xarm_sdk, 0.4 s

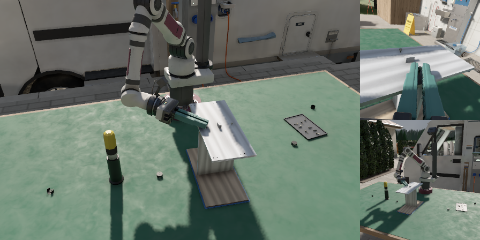R 391 -43 209, 60 78 -17, 80 -60 8, 6. Camera 1079 -308 745, -78 22 -58, 27 96 0
arm.set_servo_cartesian([391.0, -43.5, 209.0, 153.5, -79.2, 79.1])
arm.set_gripper_position(65)

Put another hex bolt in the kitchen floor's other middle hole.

arm.set_servo_cartesian([391.1, -43.5, 208.7, 153.4, -79.1, 79.2])
arm.set_gripper_position(214)
